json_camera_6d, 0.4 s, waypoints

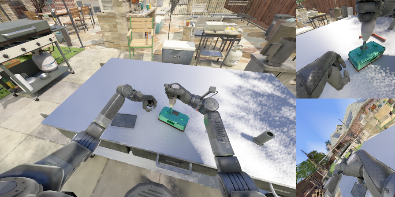R 70 -34 525, -98 10 -18, -19 -79 58, 0, tips 37 65 102, 19 34 73, 5 33 73, -9 28 69, -21 27 69. L 29 73 691, 37 85 37, -69 52 -50, 1, tips 18 -36 106, 18 -59 108, 6 -43 74, -10 -40 66, -21 -39 60. Base. Head 14 41. Camera 597, -2 -71 -71
{"right": {"position": [0.070, -0.034, 0.525], "rotation": [0.085, -0.604, -0.793, -0.189, -0.791, 0.582], "gripper": 0.000, "thumb": [0.037, 0.065, 0.102], "index": [0.019, 0.034, 0.073], "middle": [0.005, 0.033, 0.073], "ring": [-0.009, 0.028, 0.069], "little": [-0.021, 0.027, 0.069]}, "left": {"position": [0.029, 0.073, 0.691], "rotation": [0.620, 0.069, -0.781, -0.693, 0.516, -0.504], "gripper": 0.001, "thumb": [0.018, -0.036, 0.106], "index": [0.018, -0.059, 0.108], "middle": [0.006, -0.043, 0.074], "ring": [-0.010, -0.040, 0.066], "little": [-0.021, -0.039, 0.060]}, "base": [0.000, 0.000, 0.000], "head": [0.242, 0.723]}

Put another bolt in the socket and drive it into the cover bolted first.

{"right": {"position": [0.069, -0.031, 0.529], "rotation": [0.099, -0.609, -0.787, -0.189, -0.788, 0.586], "gripper": 0.000, "thumb": [0.034, 0.072, 0.098], "index": [0.022, 0.045, 0.053], "middle": [0.005, 0.043, 0.056], "ring": [-0.011, 0.044, 0.054], "little": [-0.022, 0.038, 0.047]}, "left": {"position": [0.029, 0.073, 0.691], "rotation": [0.620, 0.069, -0.781, -0.693, 0.516, -0.504], "gripper": 0.000, "thumb": [0.018, -0.036, 0.106], "index": [0.019, -0.059, 0.108], "middle": [0.006, -0.043, 0.075], "ring": [-0.010, -0.041, 0.065], "little": [-0.021, -0.039, 0.059]}, "base": [0.000, 0.000, 0.000], "head": [0.240, 0.724]}
